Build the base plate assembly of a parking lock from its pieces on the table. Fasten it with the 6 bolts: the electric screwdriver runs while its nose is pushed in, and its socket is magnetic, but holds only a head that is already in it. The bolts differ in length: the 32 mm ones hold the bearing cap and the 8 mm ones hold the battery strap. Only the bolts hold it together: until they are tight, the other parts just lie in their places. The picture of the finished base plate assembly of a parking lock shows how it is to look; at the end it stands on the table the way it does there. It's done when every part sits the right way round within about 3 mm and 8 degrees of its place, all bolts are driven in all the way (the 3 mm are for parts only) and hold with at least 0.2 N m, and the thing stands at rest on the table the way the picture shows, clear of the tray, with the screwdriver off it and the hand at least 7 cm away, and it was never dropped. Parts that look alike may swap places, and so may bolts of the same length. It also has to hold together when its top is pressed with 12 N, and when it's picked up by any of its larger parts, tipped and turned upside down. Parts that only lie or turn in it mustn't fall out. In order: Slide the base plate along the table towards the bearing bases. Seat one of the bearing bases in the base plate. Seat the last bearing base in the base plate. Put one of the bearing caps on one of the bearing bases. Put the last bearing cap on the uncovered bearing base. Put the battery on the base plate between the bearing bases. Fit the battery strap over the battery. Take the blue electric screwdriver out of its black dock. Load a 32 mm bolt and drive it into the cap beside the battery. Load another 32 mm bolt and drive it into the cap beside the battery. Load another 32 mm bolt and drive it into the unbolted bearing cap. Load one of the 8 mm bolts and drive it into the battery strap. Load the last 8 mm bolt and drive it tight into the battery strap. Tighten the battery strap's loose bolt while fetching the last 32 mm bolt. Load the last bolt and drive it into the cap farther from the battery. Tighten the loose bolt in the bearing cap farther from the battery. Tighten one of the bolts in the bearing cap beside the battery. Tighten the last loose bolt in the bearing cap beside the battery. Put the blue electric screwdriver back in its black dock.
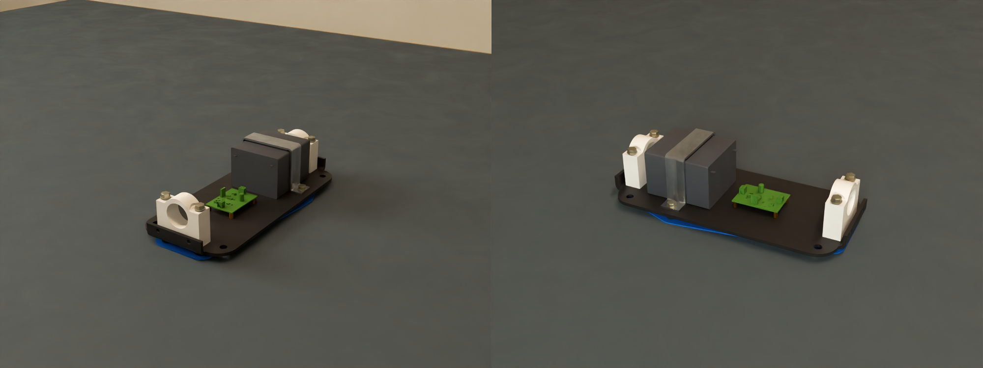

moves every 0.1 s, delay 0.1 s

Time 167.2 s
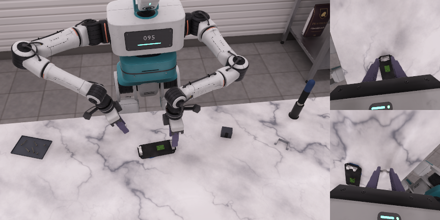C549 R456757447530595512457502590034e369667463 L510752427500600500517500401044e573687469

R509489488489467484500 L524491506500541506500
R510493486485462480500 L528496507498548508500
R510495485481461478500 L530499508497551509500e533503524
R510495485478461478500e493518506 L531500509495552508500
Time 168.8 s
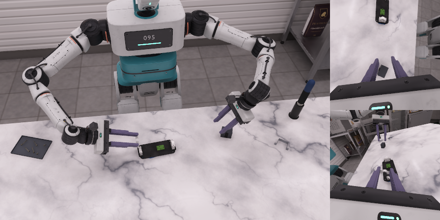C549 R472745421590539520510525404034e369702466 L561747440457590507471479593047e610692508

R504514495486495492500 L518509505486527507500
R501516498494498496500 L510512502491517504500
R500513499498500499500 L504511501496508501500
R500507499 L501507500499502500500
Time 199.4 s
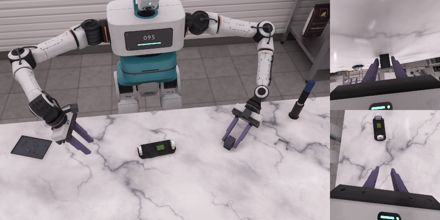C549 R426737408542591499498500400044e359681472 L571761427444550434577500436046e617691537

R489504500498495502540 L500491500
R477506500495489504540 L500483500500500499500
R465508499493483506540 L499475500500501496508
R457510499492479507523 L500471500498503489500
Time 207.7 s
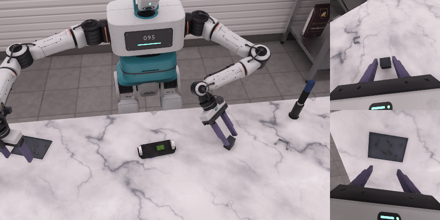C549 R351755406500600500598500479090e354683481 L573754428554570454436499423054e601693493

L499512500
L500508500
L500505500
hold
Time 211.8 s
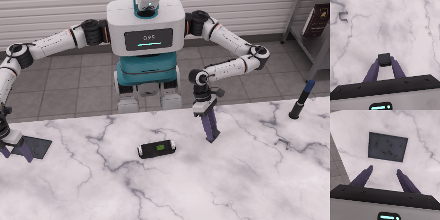C549 R351755406500600500598500479090e354683481 L546745426520590460456472415040e598691489

L449498496504491527500
L449500496505490527500
L449501496506490527500
L449502497507490527500e491515496
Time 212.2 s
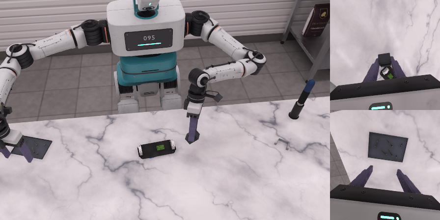C549 R351755406500600500598500479090e354683481 L526744424492594467479466408040e595695486

L450502496507490526500
L450502496508490526500
L450504496510491525500
L451507495511492524500
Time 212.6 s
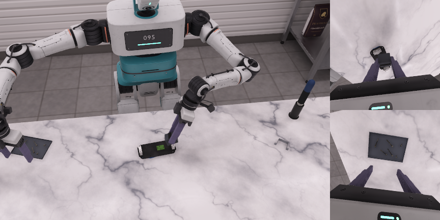C549 R351755406500600500598500479090e354682481 L501745422456587477508478403040e588705483

L453510495511492523500
L462513497509493520500e487524503
L472516499507495515500
L483519500504498509500
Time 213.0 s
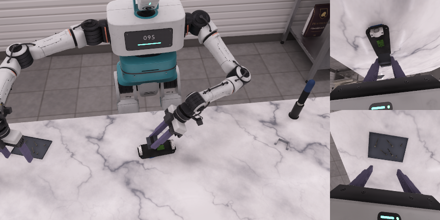C549 R351755406500600500598500479090e354682481 L486750421436575483521496402040e582714483

L492519500502499504500
L498514500
L500509500
hold
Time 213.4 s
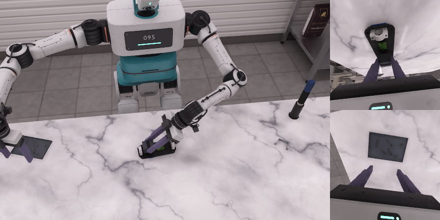C549 R351755406500600500598500479090e354682481 L482757421431571484523500403040e580720485

hold
L500500501
hold
hold
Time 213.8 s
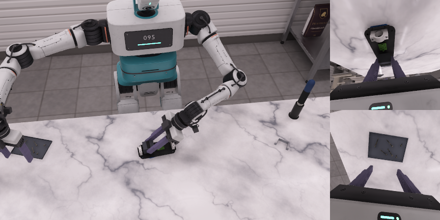C549 R351755406500600500598500479090e354682481 L482757421432571484523500403040e580720485

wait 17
L500501499
L501502499
L501503500
L501504500
L500505500
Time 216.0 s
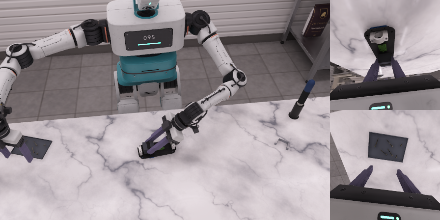C549 R351755406500600500598500479090e354682481 L482759421432571484523500403040e580720486

L500504500
L500503500
hold
L500501500500500500500
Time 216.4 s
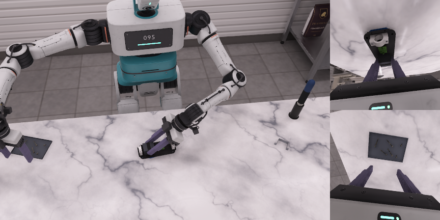C549 R351755406500600500598500479090e354682481 L482760421431571484523500403040e580721486

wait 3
L500501500500500500514
L500501500500500500510
hold
L500501500
hold
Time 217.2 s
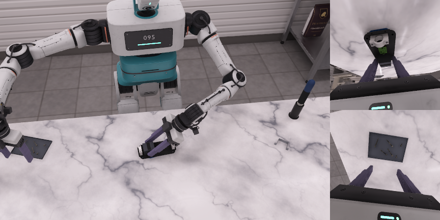C549 R351755406500600500598500479090e354682481 L482760421431571484523500403054e580721486

hold
hold
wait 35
L500499500
L500495500
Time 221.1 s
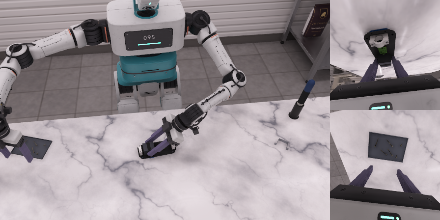C549 R351755406500600500598500479090e354682481 L482760421431571484523500403050e580721486

L501489500
L503480500499501499500
L508476500497503498507
L520480501494506496500
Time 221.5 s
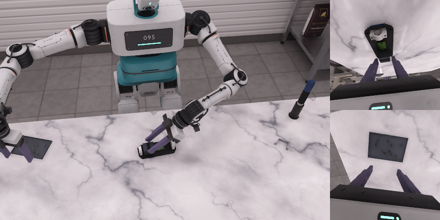C549 R351755406500600500598500479090e354682481 L483754421432571484521499402050e580719485

L533487502491510494500
L543494503488514492500e524485512
L550499504486517490500
L553502505485518490500
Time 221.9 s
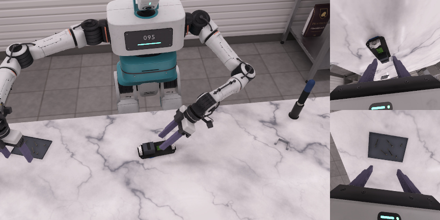C549 R351755406500600500598500479090e354682481 L502749422438577484500479402057e591712490

L553502505486518490500
L553504505487519489500
L552504504487519489500
L553503504487519489500
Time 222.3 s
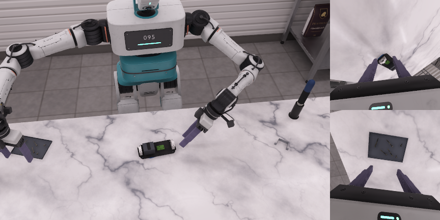C549 R351755406500600500598500479090e354682481 L523750424444581483472463411057e598709497

L554501505488520489500
L553501505489520489500
L552501504489520489500
L552502504489521489500
